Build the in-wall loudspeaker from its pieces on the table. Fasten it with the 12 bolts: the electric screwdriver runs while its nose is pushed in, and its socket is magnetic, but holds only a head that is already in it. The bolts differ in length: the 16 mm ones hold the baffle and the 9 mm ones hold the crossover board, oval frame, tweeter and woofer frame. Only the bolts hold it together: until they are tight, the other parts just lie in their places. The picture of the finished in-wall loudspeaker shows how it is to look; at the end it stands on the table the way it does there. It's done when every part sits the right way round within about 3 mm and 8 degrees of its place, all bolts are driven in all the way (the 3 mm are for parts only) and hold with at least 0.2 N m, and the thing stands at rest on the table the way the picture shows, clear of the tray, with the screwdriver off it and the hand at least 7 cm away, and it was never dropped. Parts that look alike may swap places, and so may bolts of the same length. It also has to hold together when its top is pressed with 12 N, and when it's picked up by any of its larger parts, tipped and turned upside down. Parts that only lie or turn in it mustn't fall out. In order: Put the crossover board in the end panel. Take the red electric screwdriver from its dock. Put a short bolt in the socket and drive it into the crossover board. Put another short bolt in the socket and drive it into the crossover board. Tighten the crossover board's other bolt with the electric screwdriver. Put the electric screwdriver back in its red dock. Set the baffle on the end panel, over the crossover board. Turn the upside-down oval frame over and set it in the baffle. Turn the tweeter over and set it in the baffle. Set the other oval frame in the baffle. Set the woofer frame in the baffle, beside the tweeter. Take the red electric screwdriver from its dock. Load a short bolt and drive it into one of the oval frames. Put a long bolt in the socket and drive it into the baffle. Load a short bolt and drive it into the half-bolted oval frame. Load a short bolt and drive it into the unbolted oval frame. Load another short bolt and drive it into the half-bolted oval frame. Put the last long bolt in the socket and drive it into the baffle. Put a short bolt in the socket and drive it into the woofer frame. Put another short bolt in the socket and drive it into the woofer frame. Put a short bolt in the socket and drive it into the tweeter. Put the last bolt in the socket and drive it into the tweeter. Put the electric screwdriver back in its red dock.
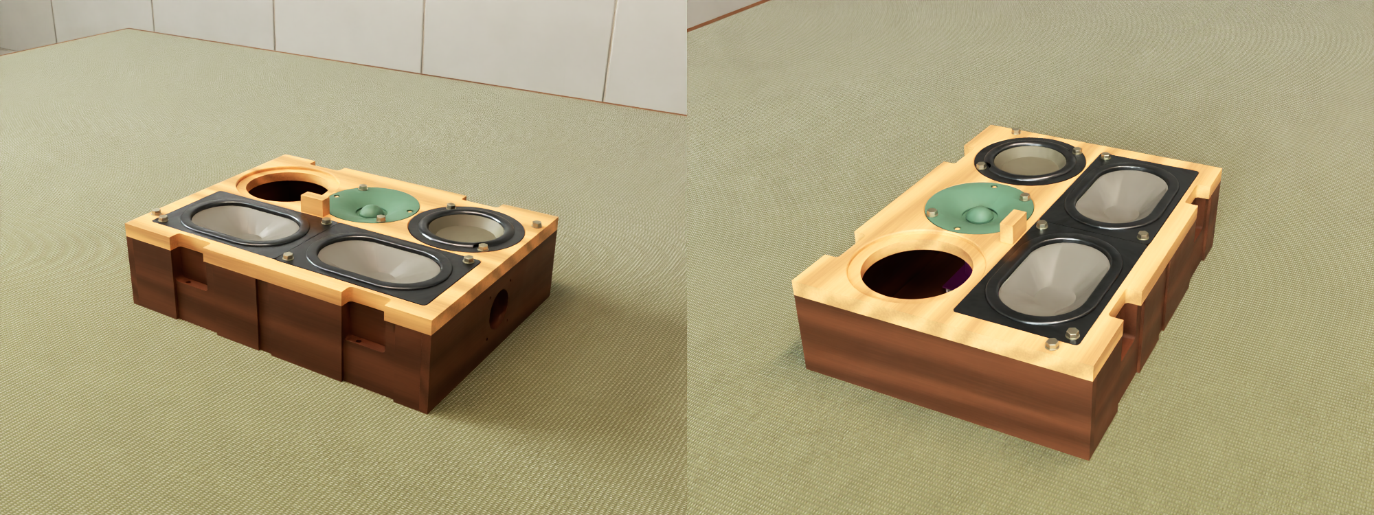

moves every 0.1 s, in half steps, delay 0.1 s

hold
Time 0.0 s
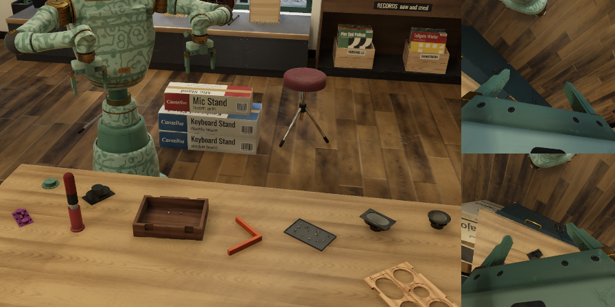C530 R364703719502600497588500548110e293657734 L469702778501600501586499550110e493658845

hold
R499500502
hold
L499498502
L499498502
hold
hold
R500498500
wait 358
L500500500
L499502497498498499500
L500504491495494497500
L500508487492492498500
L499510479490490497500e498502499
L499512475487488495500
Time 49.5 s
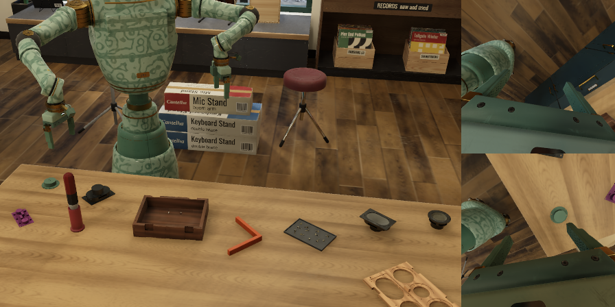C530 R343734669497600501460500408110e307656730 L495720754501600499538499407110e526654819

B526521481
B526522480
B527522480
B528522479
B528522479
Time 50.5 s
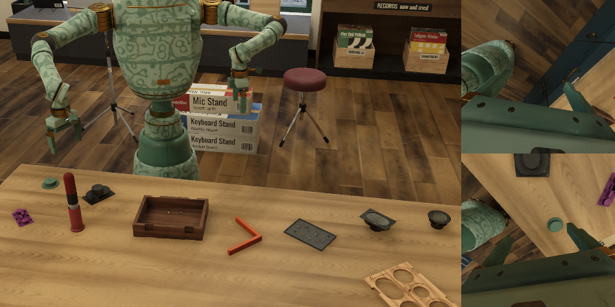C530 R350734659497600501447500415110e322656724 L513720721500600499524499403110e550654783

B530524477
B530524478
B530524478
B531525477
B531525477
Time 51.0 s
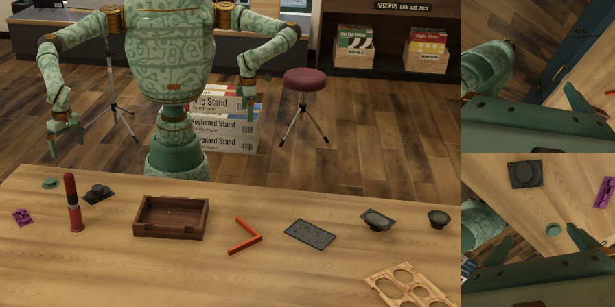C530 R353734652497600501440500420110e330656719 L520720701500600499516499401110e563654760

B530524478
B529523478
B529523478
B529524479
B529523479
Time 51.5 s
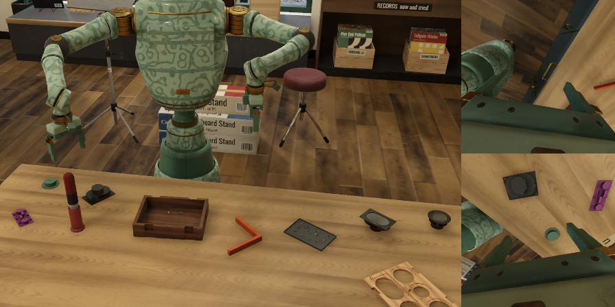C530 R355734645498600502434500425110e340656713 L526720679500600499507499400110e575654731

B528522479
B527522480
B527522480
B526521481
B525520481
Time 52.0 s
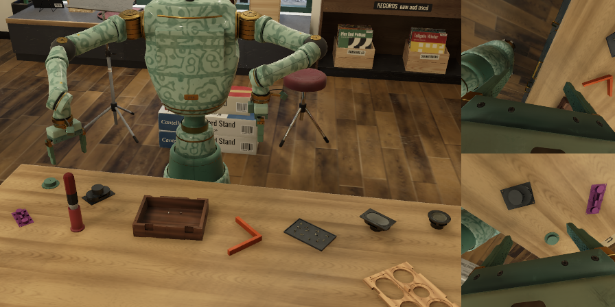C530 R357734639498600502429500430110e345656709 L530720662500600499501499400110e581654713

B524520482
B524519482
B523518483
B521517484
B520517485
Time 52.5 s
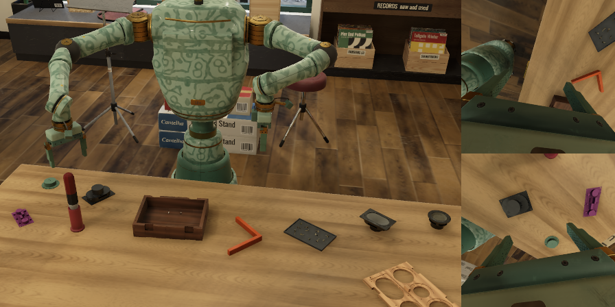C530 R358734633498600502424500435110e352656703 L532720643500600499494499400110e587654689

B519516486
B518515487
B517514488
B516513488
B515511489
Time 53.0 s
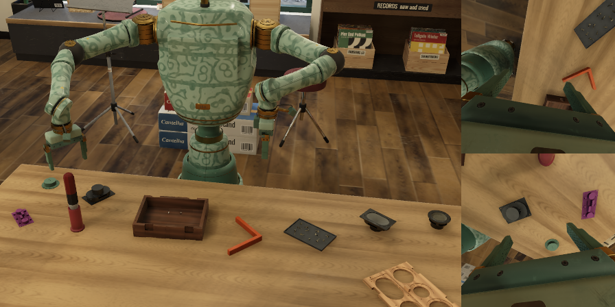C530 R359734629498600502421500438110e356656700 L533720632500600499489499401110e590654676

B513510490
B511510491
B510509492
B509507494
B508506495
